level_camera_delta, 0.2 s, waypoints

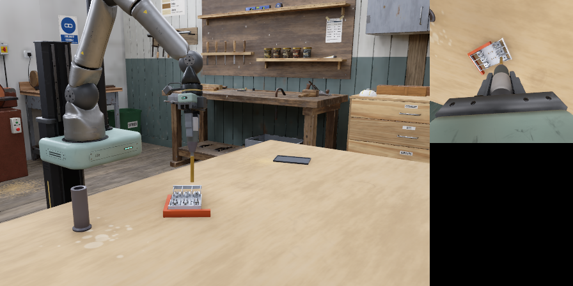R -71 230 1179, 2 97 -23, 35 21 92, 36. Base. Camera 430, 0 22 98, 100 0 0

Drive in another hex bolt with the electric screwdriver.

R495495475516499500464 B500500500
